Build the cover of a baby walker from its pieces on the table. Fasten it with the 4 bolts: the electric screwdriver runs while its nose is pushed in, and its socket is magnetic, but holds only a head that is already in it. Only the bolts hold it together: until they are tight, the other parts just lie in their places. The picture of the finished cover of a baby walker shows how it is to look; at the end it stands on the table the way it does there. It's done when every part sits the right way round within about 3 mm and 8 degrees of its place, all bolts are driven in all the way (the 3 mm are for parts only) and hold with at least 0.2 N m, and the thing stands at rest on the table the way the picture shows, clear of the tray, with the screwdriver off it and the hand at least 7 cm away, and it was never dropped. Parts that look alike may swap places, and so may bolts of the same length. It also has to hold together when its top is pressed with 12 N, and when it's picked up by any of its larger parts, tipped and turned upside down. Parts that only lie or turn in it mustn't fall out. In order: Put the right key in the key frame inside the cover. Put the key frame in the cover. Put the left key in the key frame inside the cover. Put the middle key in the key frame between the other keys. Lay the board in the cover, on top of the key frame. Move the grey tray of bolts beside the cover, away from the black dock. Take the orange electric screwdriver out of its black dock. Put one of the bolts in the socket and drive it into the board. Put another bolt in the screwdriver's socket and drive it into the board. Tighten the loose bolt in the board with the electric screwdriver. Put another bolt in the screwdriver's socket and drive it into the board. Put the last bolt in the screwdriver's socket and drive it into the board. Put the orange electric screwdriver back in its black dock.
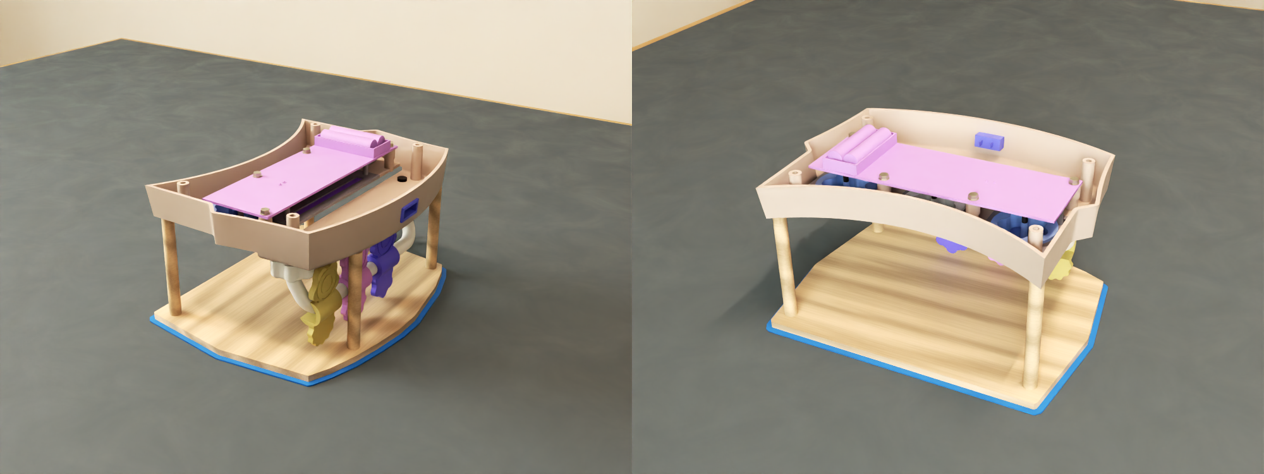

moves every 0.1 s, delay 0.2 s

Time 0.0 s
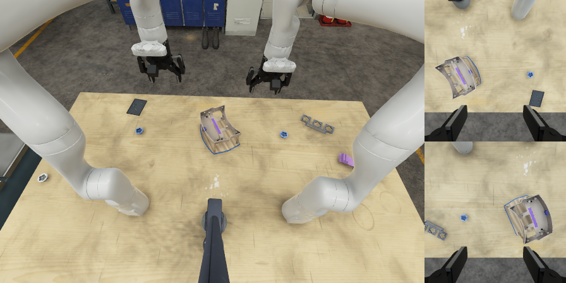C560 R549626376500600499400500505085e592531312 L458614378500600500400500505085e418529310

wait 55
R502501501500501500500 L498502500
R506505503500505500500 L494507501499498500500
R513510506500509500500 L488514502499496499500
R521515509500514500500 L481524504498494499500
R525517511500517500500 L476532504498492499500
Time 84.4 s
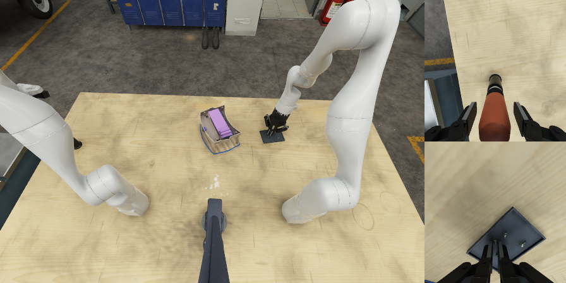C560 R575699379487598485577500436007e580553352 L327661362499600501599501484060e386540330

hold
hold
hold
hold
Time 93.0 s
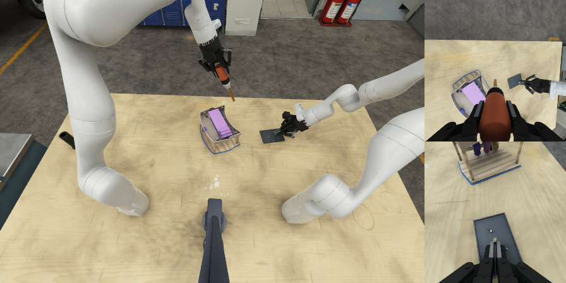C560 R582694375443582507513500599002e643560332 L513626403539592495591460487036e443542339

L545513479500500497500
L540520476500500497500
L536527474499500496500
L532532475499499496500
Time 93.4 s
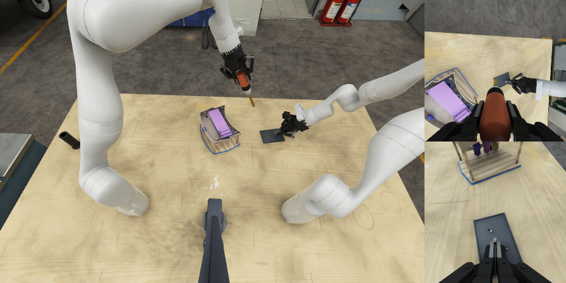C560 R582693375443582507513500599002e642560332 L534629395544590494589456487036e451544338

L530533477500499497500
L526530480500500497500
L521528485
L514522491
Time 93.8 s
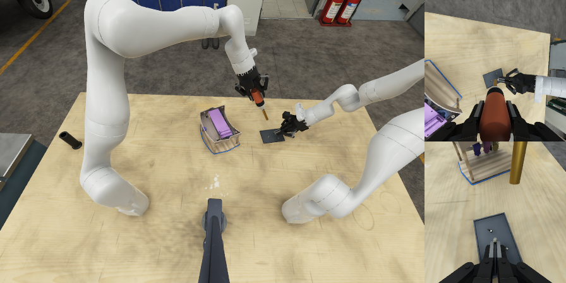C560 R582693375443582508513500599002e643560332 L549642384548588494587452488036e458546337

L509515495
L504508499
L501503501
hold
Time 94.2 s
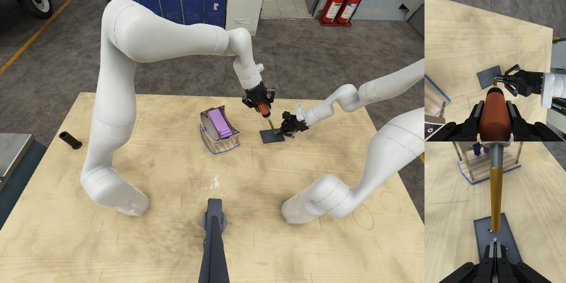C560 R582694375443582507513500599002e643560332 L556653379549587494586451488036e463549338

L500499501
hold
hold
hold
hold
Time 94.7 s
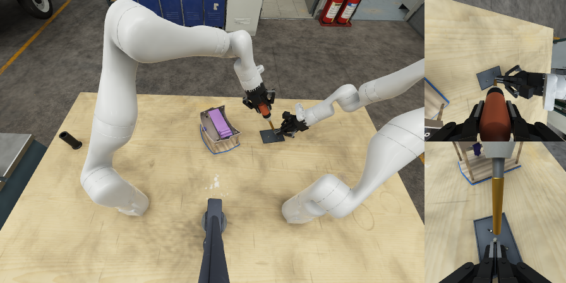C560 R582693375443582508513500599002e643560332 L556654379549587494586451488036e463550339

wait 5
L501501499
L504505497
L505508496
L504507498
R500499500 L502503500
hold
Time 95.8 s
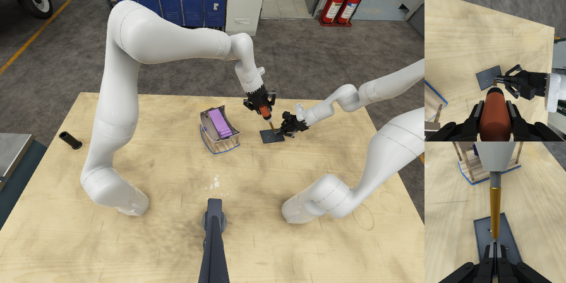C560 R582694375443582507513500599002e642560332 L558656378549587493586451488036e464551339

L502500499
L502501500
hold
hold
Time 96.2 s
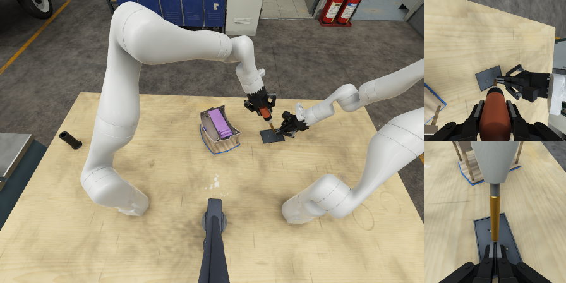C560 R582693375443582508513500599002e642560331 L558657378549587494586451488036e465551339

hold
hold
hold
hold
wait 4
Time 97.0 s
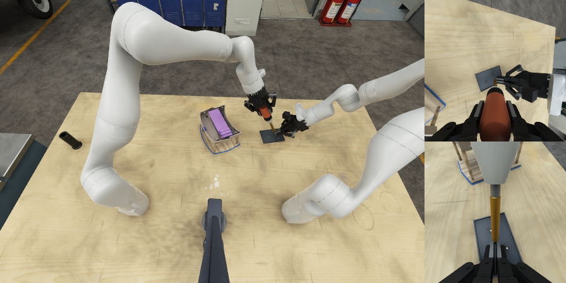C560 R582693375444582508513500599002e642560332 L558657378549587494586451488036e465551340

L501501499501502499500
L501501499504507499500
L501501499507512499500
L501501500508515498500
L501501500508515498500
L501501500508515498500
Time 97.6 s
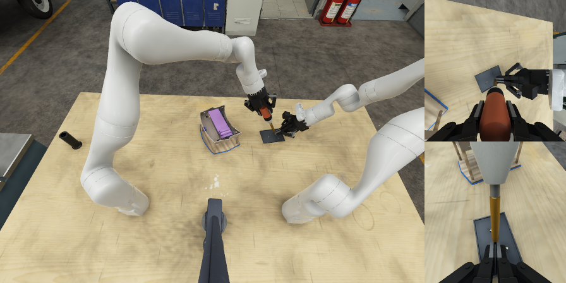C560 R582694375444582507513500599002e642560332 L559657378549587494583452474036e464551340

L501501499508515498500
L501501499508516498500
L501501499509516498500
L501500500509516498500
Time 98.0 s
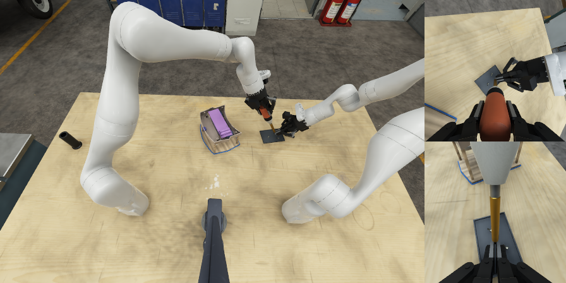C560 R583694375444582508513500599002e642560332 L559657378549587494575454453036e463552342

L500500500508515498500
L501500500508515498500
L501500500508515498500
L501499500508516499500
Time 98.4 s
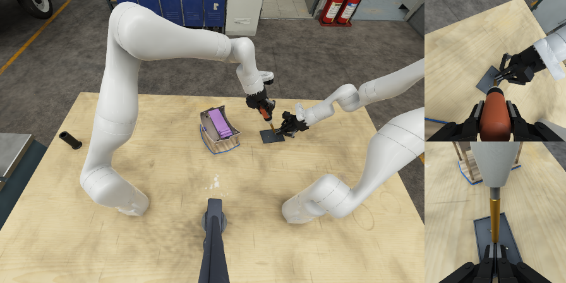C560 R582693375444582508513500599001e642560332 L559658378549587494561461431036e461552344

L500500499508516498500
L500500499508515498500
L501500500508515499500
L501500500506512499500
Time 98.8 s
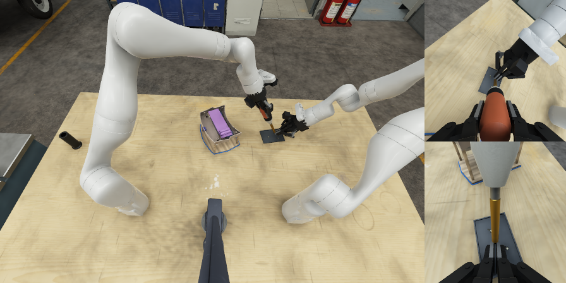C560 R582693375444582507513500599002e642560332 L559658378549587494542470415036e460553346

L500500500503506499500
hold
hold
hold
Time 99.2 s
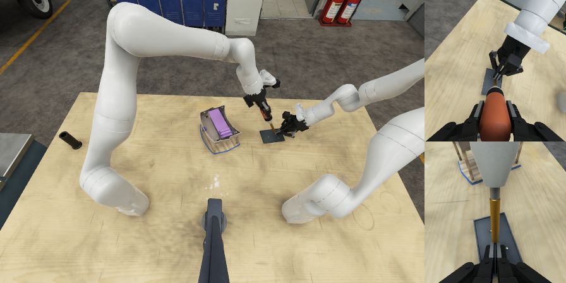C560 R582693375444582508513500599001e642560332 L559658378549587494527478406036e459553348

Le495503507
hold
hold
hold
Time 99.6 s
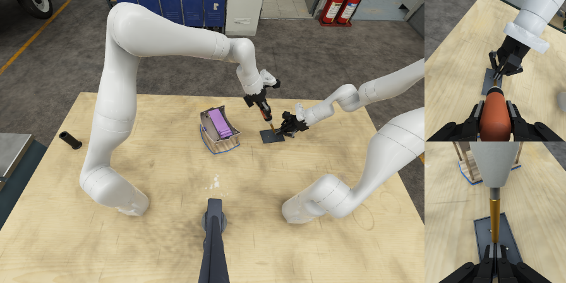C560 R582693375443582507513500599001e642560332 L559658378549587494527478406036e458554349

hold
R500500500501500500514 L501500499
R500500500501500500511
hold
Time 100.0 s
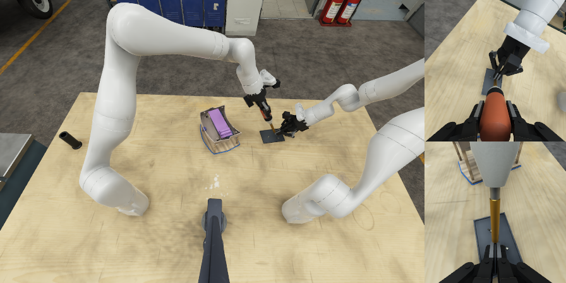C560 R582694375444582508513500599001e642560331 L559658378549587494527478406036e458554349

hold
hold
hold
hold
hold
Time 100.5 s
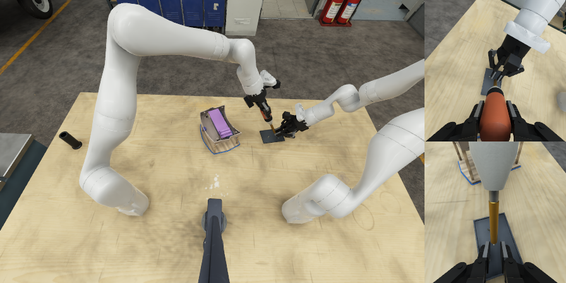C560 R582693375444582508513499599017e643560331 L559658378549587494527478406036e458554349

hold
hold
hold
hold
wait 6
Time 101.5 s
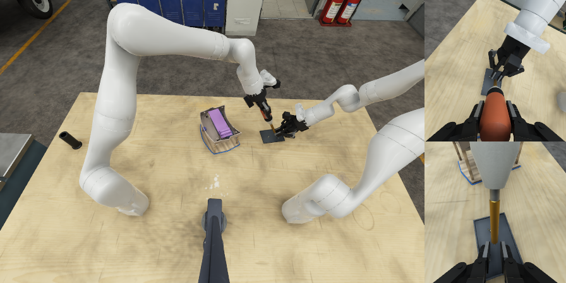C560 R582693375443582508513499599017e643560331 L559658378549587494527478406036e458554349

hold
hold
hold
hold
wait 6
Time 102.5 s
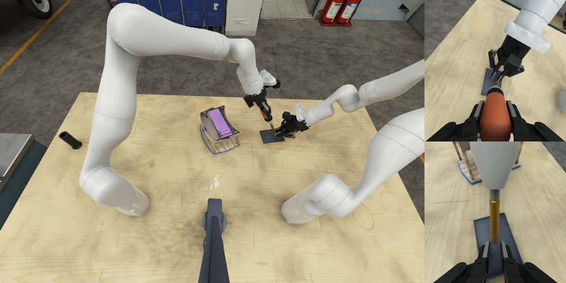C560 R582693375444582508513499599017e643560331 L559658378549587494527478406036e458554349

L498495500
L494488500
L490478500500499501500
L486468498499498504500
R499499500497502500500 L483461495499497507500
R498497500493507499500 L479456493499495510500
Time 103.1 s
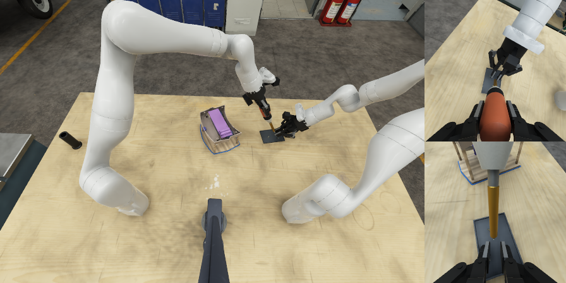C560 R582693375443582508513499599017e643560331 L556654378549587494528478407036e456552347

R498496500490512497500 L474457490499494512500
R498496500489514496500 L468459487499493514500
R497496499489514497500 L462466483499492514500
R497495499489514497500 L457477480500492514500
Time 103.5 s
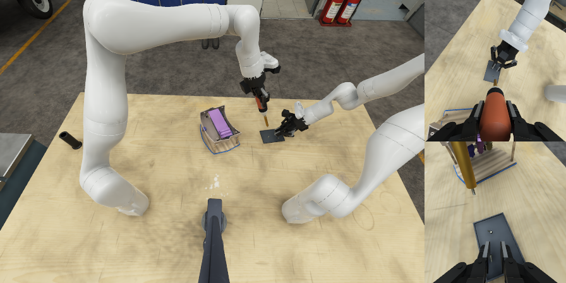C560 R582692375446584506526510596017e635555334 L546634374534594495539481410036e454543335

R497495499490514496500 L453487478501493514500
R497495499490514496500 L451495476500493514500
R498495498490515496500 L453498477500493513500
R498495499490515496500 L458500481501494512500
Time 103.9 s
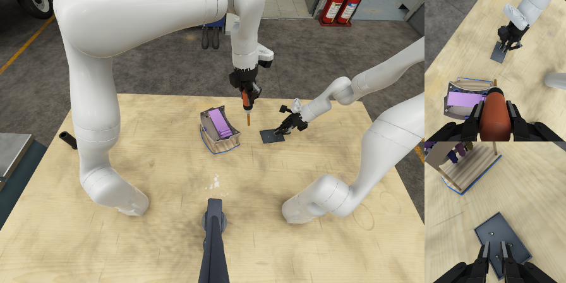C560 R580691375451587504544521587017e627552335 L530626367518598498550489414036e450538326

R497496499490515496492 L470503485501496509500
R497497499490515496500 L484508491
R497497499491514496500 L493511497500499502500
R497498499491515495500 L498508500
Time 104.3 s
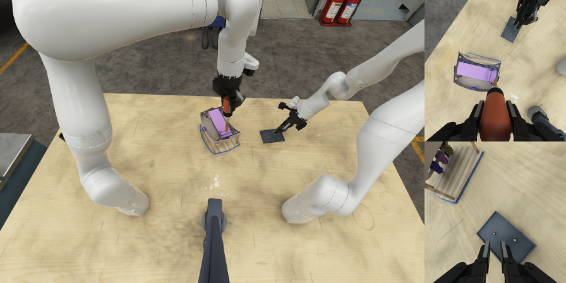C560 R579689374456590501563530571016e616548336 L513626359502600500558499419036e445534318

R496499499491515495500
R495499499491515495500 L500500500
R496499500492515495500
R495500499492515495500
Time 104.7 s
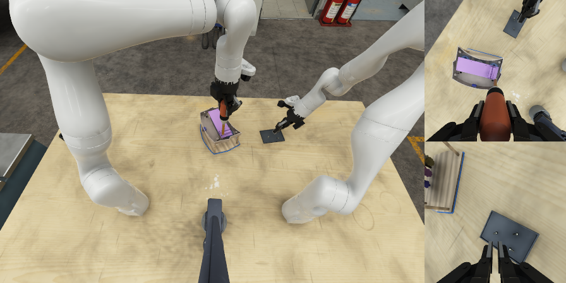C560 R578688374462593497581535547008e604545338 L511629358500600500559500419036e445534318

R495501498492515495500
R494501499493516494500
R495501500493516494500
R495502498493516494500
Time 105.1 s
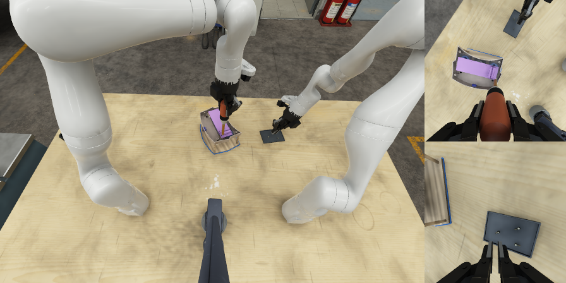C560 R576688373467594494591533526008e598545339 L511629358500600500559500419036e445534318

R497503498493516494500
R496503498493515494500
R497504499494515494500
R497504499494516494500
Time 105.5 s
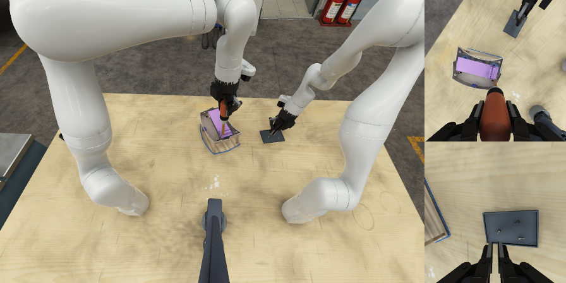C560 R574688373474596491596527500008e589544340 L511629358500600500559500419036e445534318

R497504499494516494500
R496504499495516493500
R496505498495516493500
R497505498495516493500
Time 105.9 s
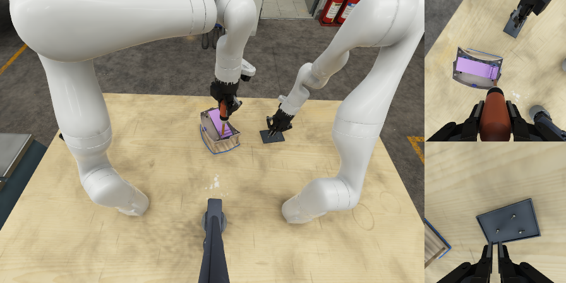C560 R573690373479597488595517474008e581546342 L511629358500600500559500419036e445534318

R497505499496515494500
R497504499496514494500
R498503499497510495500
R499501500499505497500
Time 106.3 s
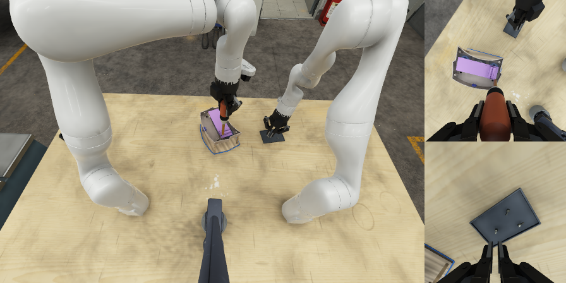C560 R571692372486598485587506451008e573547344 L511629358500600500559500419036e445534318

R500500501500502499500
hold
hold
hold
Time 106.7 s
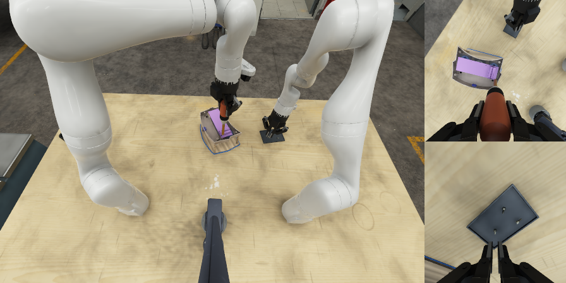C560 R571693372489598484582500442008e569548344 L511629358500600500559500419036e445534318

hold
hold
hold
hold
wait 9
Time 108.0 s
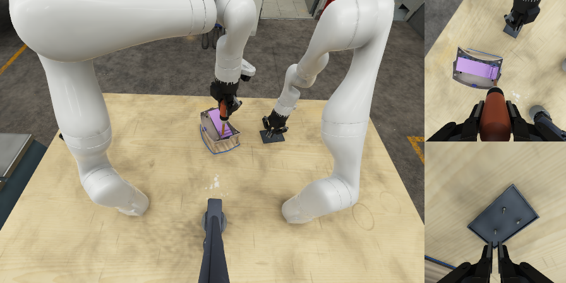C560 R571693372489598484582500443008e569548344 L511629358501600500559500419036e445534317

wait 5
R500504500 L500502500
R500511501499498500500 L499507501
R501513500 L498510501
R501509501500499500500 L498509501
R501506500 L500505500
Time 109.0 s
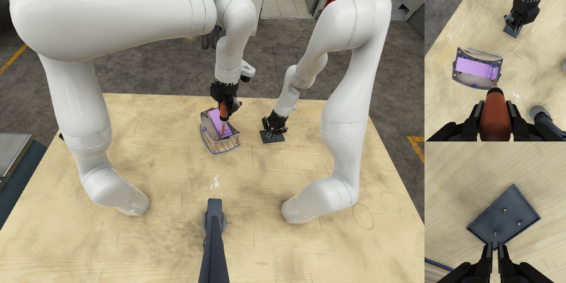C560 R571695372489598483583500444008e569550346 L511631358501600500559500419036e445534318

R500505500 L500502500
R500504500 L500501499
R500504500 L500502500
R500503500
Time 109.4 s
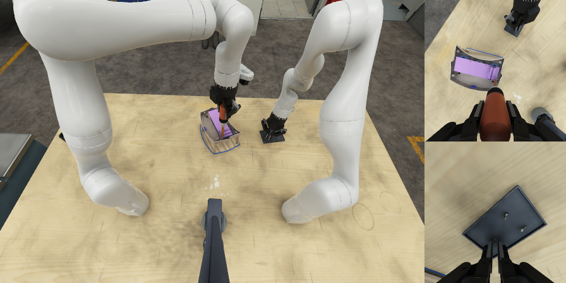C560 R571698372489598483583500444008e569552348 L510634358501600500559500419036e446534318

L500501500
hold
hold
hold
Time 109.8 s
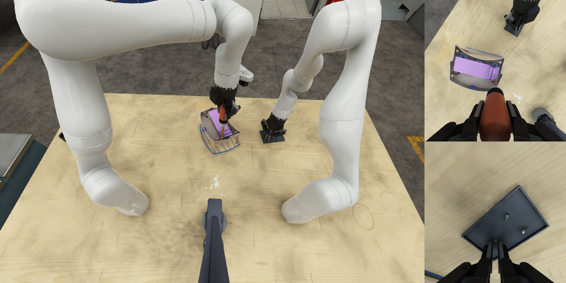C560 R571699372489598483583500444008e569552349 L510635358500600500559500419036e446534318

hold
hold
Re505500501
hold
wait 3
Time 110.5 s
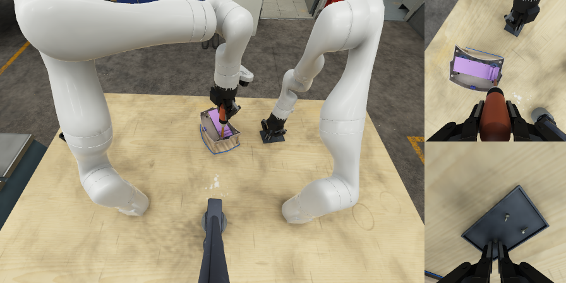C560 R571699372489598483583500444008e570552349 L511635358501600500559500419036e446534318

R500501500500500500495
hold
hold
R500501500500500500494
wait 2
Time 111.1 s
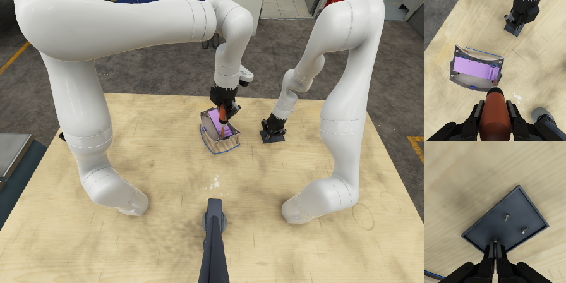C560 R571699372489598483583500444002e570552349 L511635358501600500559500419036e446534318

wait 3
L500500499
L500501499
L500501500
L500501500
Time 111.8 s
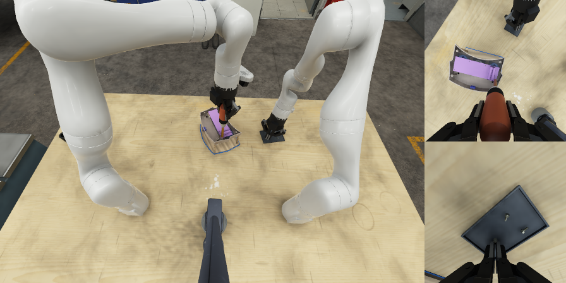C560 R571699372489598483583500444002e570552349 L510635358500600500559500419036e446534318

hold
L500501500
hold
hold
Re508499501 Le499501505
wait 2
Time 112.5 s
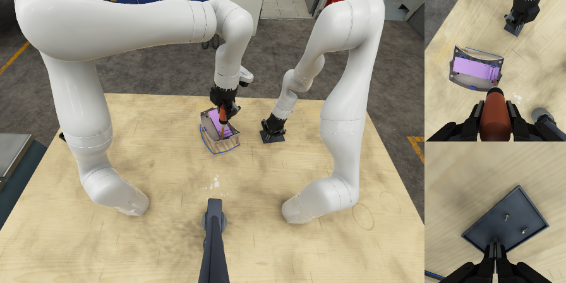C560 R571699372489598483583500444002e570552349 L511635358501600500559500419036e446534318

hold
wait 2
L500502500
L500503500
L500504500
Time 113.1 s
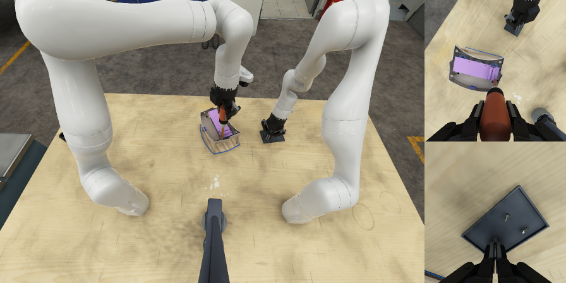C560 R571699372489598483583500444002e572552349 L511635358501600500559500419036e446534319

L500505500
hold
hold
hold
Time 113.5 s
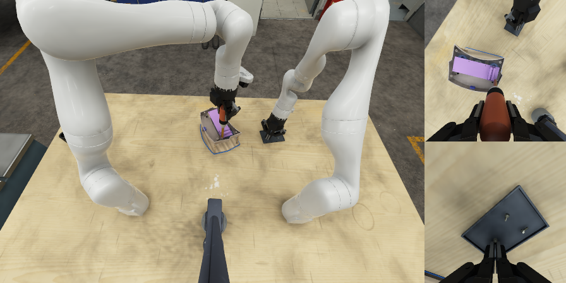C560 R571699372489598483583500444002e572552349 L511636358500600500559500419036e446534319

L500503500500500500500
hold
hold
hold
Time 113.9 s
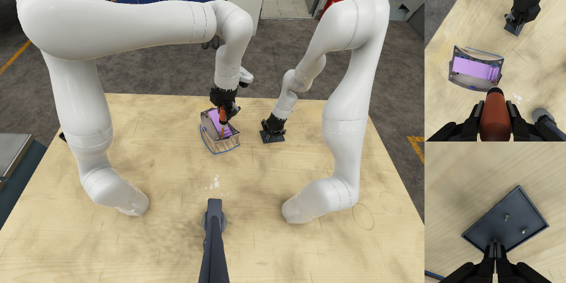C560 R571699372489598483583500444002e572552349 L511636358500600500559500419036e446534319

hold
hold
hold
hold
